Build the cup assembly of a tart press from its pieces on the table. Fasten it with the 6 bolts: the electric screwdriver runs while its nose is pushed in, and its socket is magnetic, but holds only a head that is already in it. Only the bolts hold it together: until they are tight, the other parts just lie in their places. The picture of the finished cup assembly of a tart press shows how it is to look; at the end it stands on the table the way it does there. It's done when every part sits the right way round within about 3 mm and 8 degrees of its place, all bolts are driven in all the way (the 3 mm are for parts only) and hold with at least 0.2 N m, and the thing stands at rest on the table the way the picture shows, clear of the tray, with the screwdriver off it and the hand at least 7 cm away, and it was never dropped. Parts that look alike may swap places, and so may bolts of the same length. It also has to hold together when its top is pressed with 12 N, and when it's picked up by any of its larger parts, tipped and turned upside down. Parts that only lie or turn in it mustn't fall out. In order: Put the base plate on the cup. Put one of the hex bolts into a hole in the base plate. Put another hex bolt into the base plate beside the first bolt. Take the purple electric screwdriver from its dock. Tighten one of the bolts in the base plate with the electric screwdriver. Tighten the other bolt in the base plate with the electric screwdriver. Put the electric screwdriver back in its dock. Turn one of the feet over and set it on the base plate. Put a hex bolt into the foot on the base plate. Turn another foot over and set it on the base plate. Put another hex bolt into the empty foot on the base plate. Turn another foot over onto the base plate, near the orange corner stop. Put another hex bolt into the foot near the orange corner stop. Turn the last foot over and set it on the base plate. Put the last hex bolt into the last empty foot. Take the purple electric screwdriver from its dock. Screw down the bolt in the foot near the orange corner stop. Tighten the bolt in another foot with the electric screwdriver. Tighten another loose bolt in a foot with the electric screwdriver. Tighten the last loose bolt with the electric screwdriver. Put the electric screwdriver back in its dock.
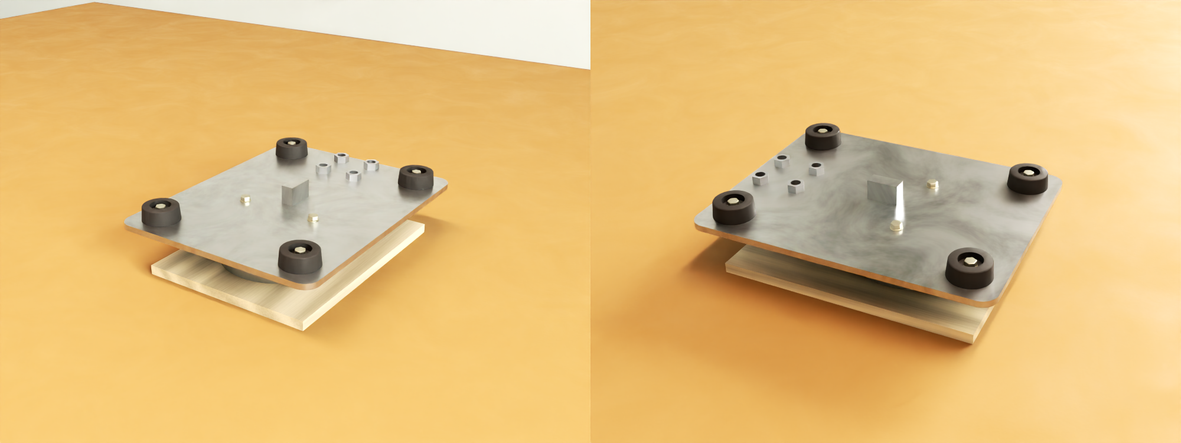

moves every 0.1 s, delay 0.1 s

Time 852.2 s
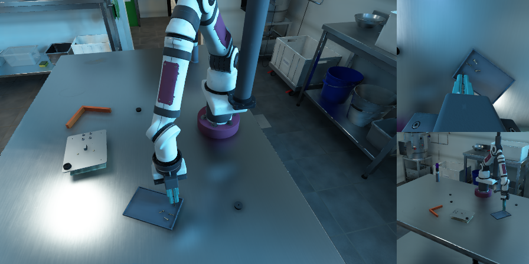C543 R483644329503600494402501478000

R502504500504500501500
R501505500504499501500
R501504500
R501504501501500500500
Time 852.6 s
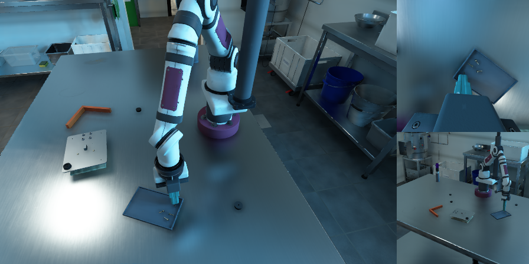C543 R483645329501600499403501478000

R501503500
R499502499
R496502498
R494502498
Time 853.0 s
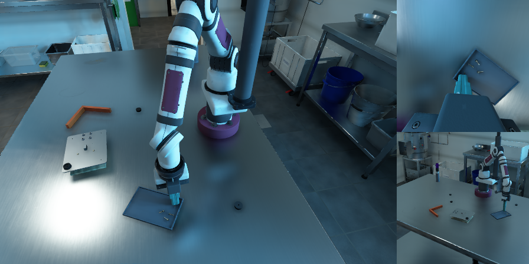C543 R483646329501600500402501478000

R494502498
R495502498
R495501498
R496501498
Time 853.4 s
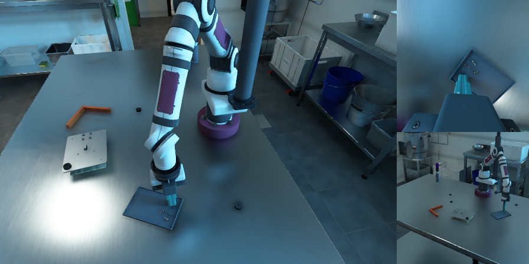C543 R481646328501600500402501478000

R498500499500500500516
R499498500500499500500
R500496500499497500500
R501495500498493500500
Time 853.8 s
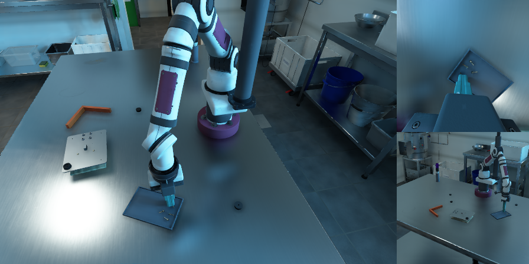C543 R480646328501600500403501477000

R502496500496488499500
R502497500496487499500
R501497500496489499500
R500499500498493499500
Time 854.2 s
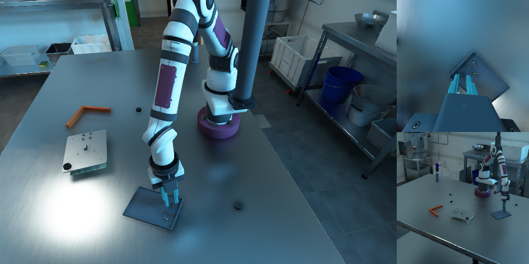C543 R481644328503600495407501462016

R500500500
hold
hold
hold
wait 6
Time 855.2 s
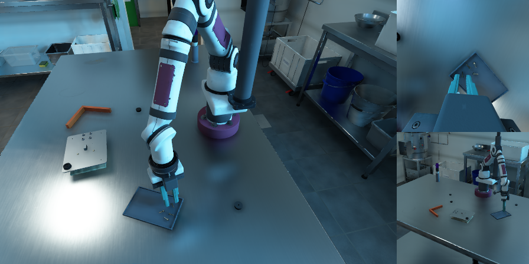C543 R481644328504600494409501458016

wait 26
R500500500500499500496
R500501501500498500500
R499503502500496500500
R499505503500495500500
R499505503500495500500
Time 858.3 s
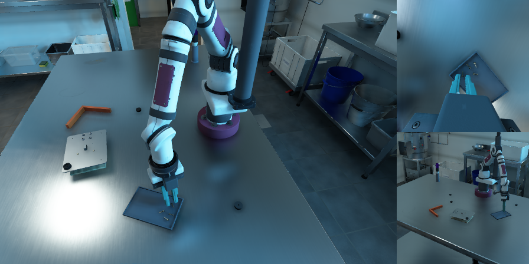C543 R481644328504600494410501456012

R500505503
R500504502500498500500
R500504501
R500504500
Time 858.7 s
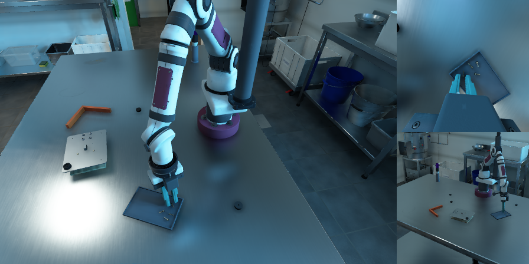C543 R481646329504600494413501451012

R500504500
R500503500
R500500500
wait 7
R500501500500500500488
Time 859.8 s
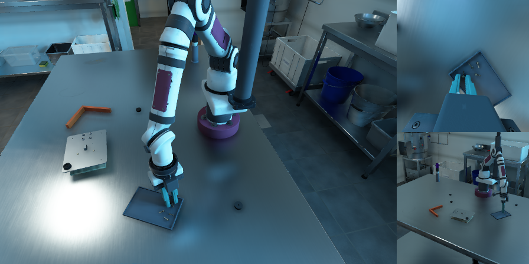C543 R481648329504600494413501451012

hold
hold
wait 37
R500500499
R500498499
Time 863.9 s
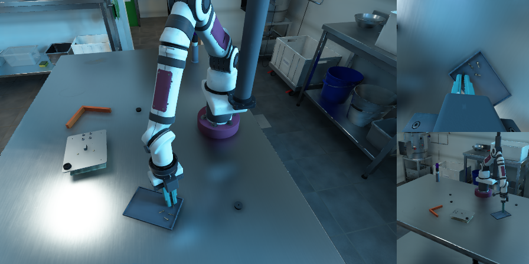C543 R480648329504600494413501451006

R500495500
R500492501
R496490501502499501500
R491490502504498502500
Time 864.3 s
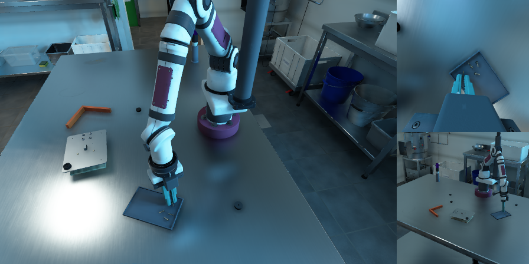C543 R480645330504600494413501451006

R484492504507497505500
R476493507510495507500
R469495509513494509500
R464497510515494511500
